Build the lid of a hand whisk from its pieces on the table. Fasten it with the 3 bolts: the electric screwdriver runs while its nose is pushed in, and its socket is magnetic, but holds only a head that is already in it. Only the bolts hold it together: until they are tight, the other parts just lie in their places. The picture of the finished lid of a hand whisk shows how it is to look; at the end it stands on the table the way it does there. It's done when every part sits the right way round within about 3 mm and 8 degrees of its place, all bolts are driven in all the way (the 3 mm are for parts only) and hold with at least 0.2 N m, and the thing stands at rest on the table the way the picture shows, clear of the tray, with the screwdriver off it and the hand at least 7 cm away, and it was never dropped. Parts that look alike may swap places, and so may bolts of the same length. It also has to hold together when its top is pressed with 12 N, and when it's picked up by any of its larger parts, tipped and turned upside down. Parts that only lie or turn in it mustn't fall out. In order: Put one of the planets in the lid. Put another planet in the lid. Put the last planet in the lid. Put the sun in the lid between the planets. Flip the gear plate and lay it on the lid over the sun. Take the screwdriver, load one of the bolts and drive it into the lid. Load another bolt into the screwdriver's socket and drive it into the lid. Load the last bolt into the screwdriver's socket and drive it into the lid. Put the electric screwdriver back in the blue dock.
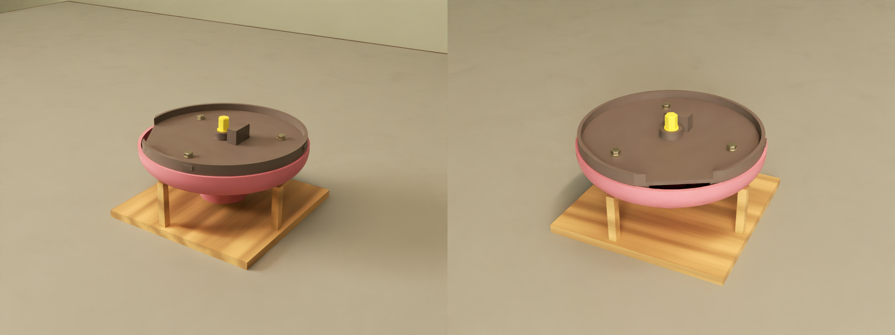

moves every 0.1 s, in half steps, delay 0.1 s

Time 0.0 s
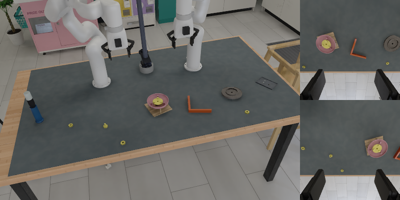C541 R444683548500600500597500524089e361635612 L528678562500600500597500523089e568629659

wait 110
R500500500500500500460
R493508495500504500460 L511506504500498500500
R484516491500508500460 L524512510500494500500
R468530484500514500500 L542522516500488500500
R455540478500518500460 L551528521500484500500
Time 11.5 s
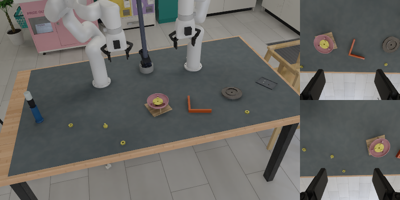C541 R441686546500600500598500518074e359636613 L533680564500600500596500528089e570630663

R440552473500524500465 L564538526500480500500
R429560467500528500500 L573546533500478500500
R424566466500530500500 L578550536500478500500
R423566462500532500500 L580550538500476500500
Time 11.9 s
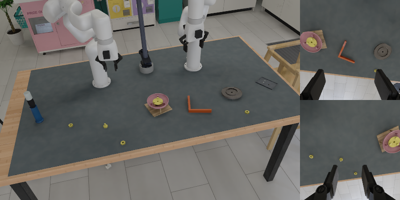C541 R426699539500600501600500498038e356639619 L548689571500600501591500542089e574635673

R429564461498530500500 L571544531500478500500
R427570457498532500500 L566540524500478500500
R427568461498530500500 L548536517500486498500
R424564464498532500500 L535538514
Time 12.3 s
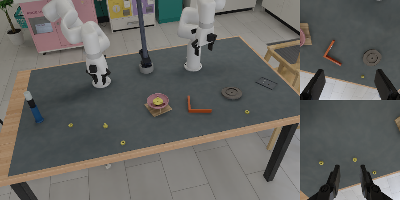C541 R411713531500600501597500476039e357638622 L561698576499600500583500555089e575639682

R426562463498532500500 L518534507
R429562461498532500500 L506528501
R430564463498530500500 L502514498
R427564461498530500500e528482466
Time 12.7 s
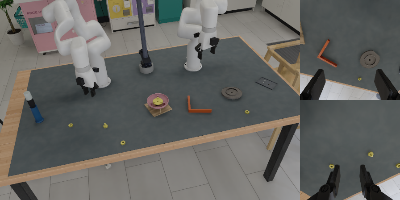C541 R396726523500600501589500454039e363635619 L563704577500600501583500555089e575640683

R427566457500530500500 L500498500
R424568455498532500500
R427568457498532500500
R429568459498532500500
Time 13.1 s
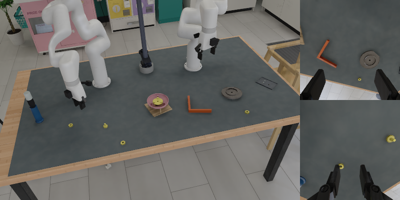C541 R381741514501600501576500435039e373630607 L563704577500600500583500555089e575640683

R440554463496528501500e576488420
R447538469496526503500e524502446
R456530472496522503500
R465536478498514502500
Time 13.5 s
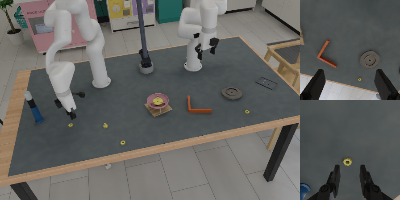C541 R369750508501600501562500422039e377630594 L563704577500600500583500555089e575640683

R470538483
R483530487
R493524493498500500500
R501512496
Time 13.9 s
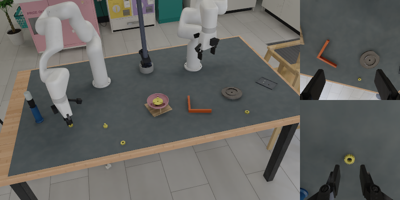C541 R365757505501600500560500420039e367635590 L563704577500600500583500555089e575640683

hold
hold
R500500500
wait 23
R502510502500504500500e503500493
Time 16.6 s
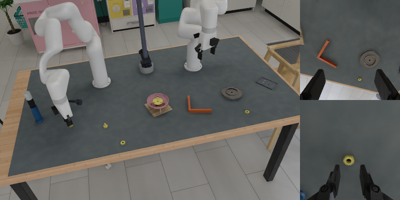C541 R365758505500600500560500420039e367635590 L563704577500600500583500555089e575640683

R505522505500506500500
R505528507500506500500
R503528507
R503520506
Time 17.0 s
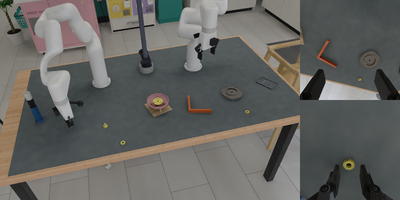C541 R366762506500600500557500418039e366636587 L563704577500600500583500555089e575640683

R501512504
R498506500
R500506498
R498504498
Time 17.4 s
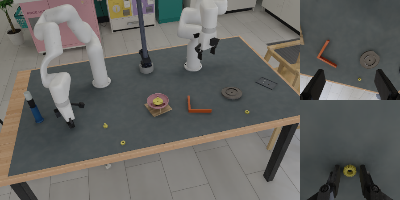C541 R366765507500600500557500418039e364637587 L563704577500600500583500555089e575640683

R500504500
hold
hold
R500502500500500500462
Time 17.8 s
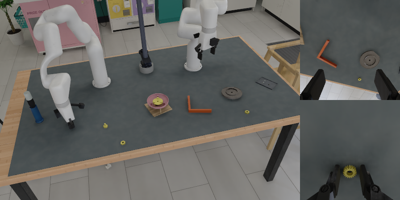C541 R366765507500600500557500418039e364637586 L563704577500600500583500555089e575640683

hold
hold
hold
hold
hold
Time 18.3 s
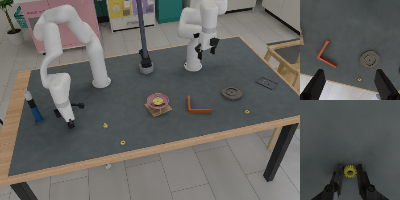C541 R366765507500600500557500418025e364637586 L563704577500600500583500555089e575640683

hold
hold
hold
hold
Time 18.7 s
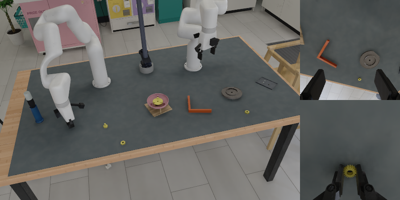C541 R366765507500600500557500418024e364637586 L563704577500600500583500555089e575640683

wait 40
R502496500 L504504497500498500460
R502482502 L510510490500496500460
R504462501 L521518482500494500460
R513444502e552472529 L531528472500492500460
R528438509 L543540461500488500460
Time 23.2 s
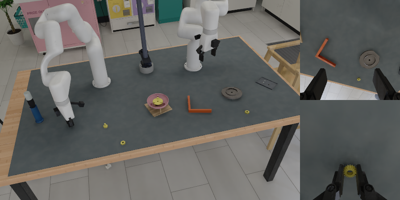C541 R367760507500600499557499418024e370633591 L567707574500600500582500558075e574637680

R551446513502500498500 L554550451500484500467
R573464521503502495500e618476518 L561554444498484500500
R588484526505500495500e649486510 L562556441498482500500
R599496528505500495500 L564554441498482500500
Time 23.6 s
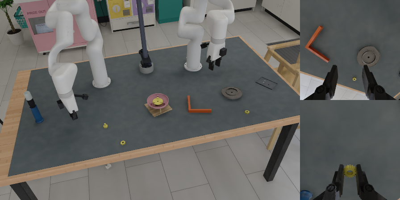C541 R379749510501600500557499418024e395628595 L578717564499600501575500567039e570631665

R599494528503502495500 L562554441498482498500
R603492527503500493500 L566556441498482498500
R599490528503500493500 L566558439498482498500
R601486528503500493500 L572558437498480500500
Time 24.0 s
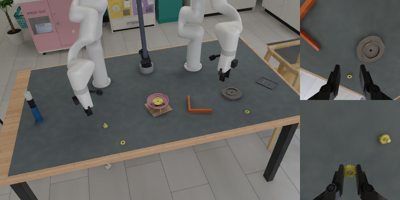C541 R399748516505600502557499418024e415630603 L591729552499600501565500576038e563628643

R603486525503500495500 L569554436498482500500
R602490523503500495500 L569550436498482498500
R604490523505500493500e510504529 L568554438498482498500
R606490523505500493500 L564558441498480498500
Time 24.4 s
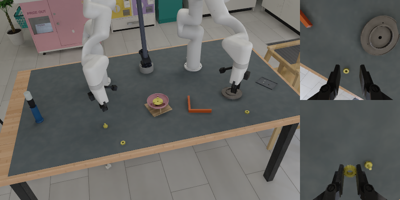C541 R421746522508600504556499417024e422632612 L606740538500600501554500584038e555634616

R606490523503500495500 L557558446498480500500
R606492524503500495500 L550554452498482500500
R603492525503500493500 L540550464
R603492525503500493500 L528544474498496500500
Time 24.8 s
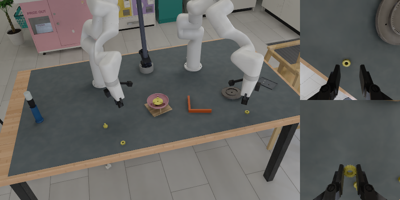C541 R443744527511599506556499417024e424633616 L618751528499600501543500591038e557644599

R601492526503500495500 L514534487
R599492526503502495500 L505522495
R603488527503500493500 L499510496
R601488528503500493500
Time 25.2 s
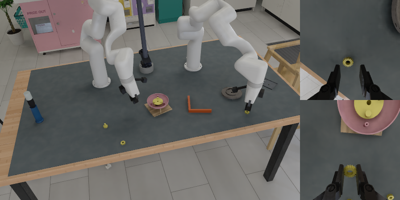C541 R464742532515599508555499417024e425634617 L620758526499600500542500591038e559647596

R590494526
R573504521503500495500e520510498
R558516513501500496500
R540524507
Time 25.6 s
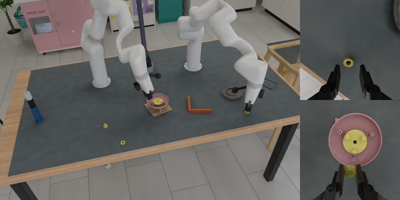C541 R482742538518598510556499417024e429636616 L621758526499600500542500591038e559647596

R517526503
R504522499
R498514498
hold
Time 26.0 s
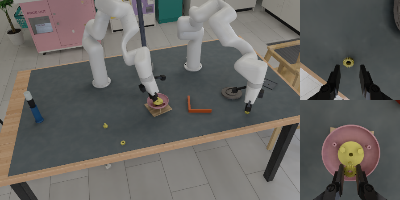C541 R486747538518598510556498417024e432638615 L620758526499600500542500591038e559647596

hold
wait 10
R500502500
R500506502
R502510502
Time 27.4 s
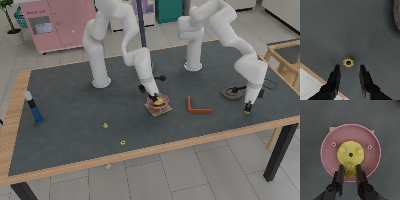C541 R486747538518598510556498417024e433638615 L620758526499600500542500591038e559647596

R502512500500500502500
R502510498
R502508500
R500508500
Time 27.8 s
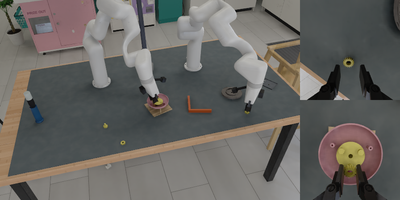C541 R486750538518598510556499417024e435639615 L620758526499600500542500591038e559647596

R500506498
R500504500
hold
R502502502
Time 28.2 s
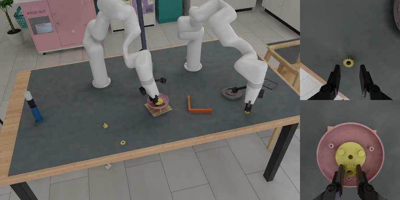C541 R486751538518598510556499417024e435639615 L620758526499600500542500591038e559647596

R503502504
R503502504498500502500
R503500504494500511500
R502500502491500518500
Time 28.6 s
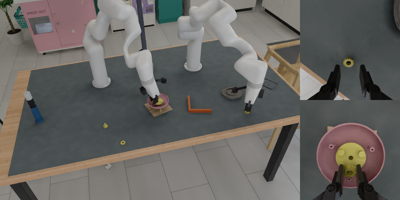C541 R487751539514599508555499417024e436640616 L620758526499600500542500591038e559647596

R504502501490500520500e526524532
R502504500489500518500
R502504500490500514500
R500506500496500509500
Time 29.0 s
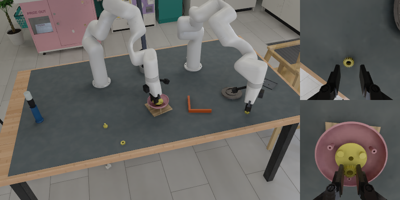C541 R487752539502600501555500417024e440645622 L620758525499600500542500591038e559647596

R500508500
R500508500
hold
hold
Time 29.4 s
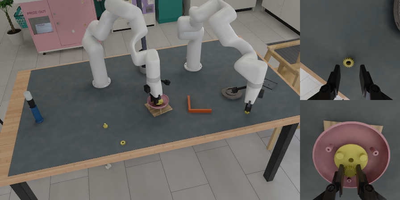C541 R487753539500600501556501417024e442646622 L620758526499600500542500591038e559647596

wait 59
R500500500500500500515
R500500500500500500507 L500504500500504500500
L500508498500508500500
L498512498500514500500
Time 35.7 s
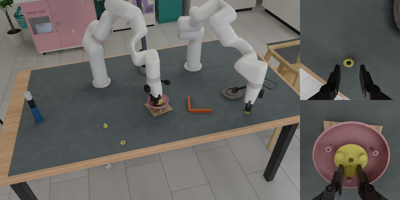C541 R487753539500600501556501417031e442645622 L620759525499600500544500590038e559648595

L497514496500520500500
L498518498500520500500
L500518498500514500500
R500490500 L500518500500508498500
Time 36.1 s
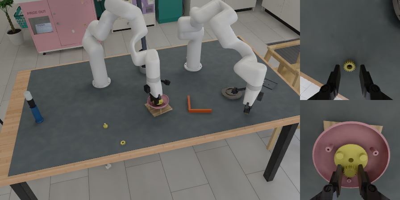C541 R487753539500600501556501417031e442645622 L620762525499600500555500583038e560649594

R500474500 L500518502500504498500e510504498
R499456496 L498516500
R497444494500500500508e479486508 L502508498e513500502
R488450478500496500500 L500504498
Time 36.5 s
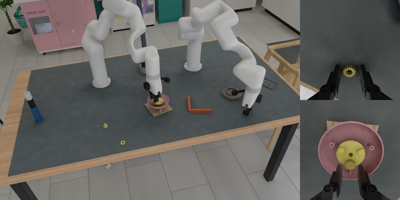C541 R487745538500600500555500417031e438643623 L620765525500600500557500582038e562649594

R474470458500490500500 L500504502e511498504
R457490433500486502500
R450506420500484500500 L500502500500500500463
R443516415500482500500e517506442 L500502500
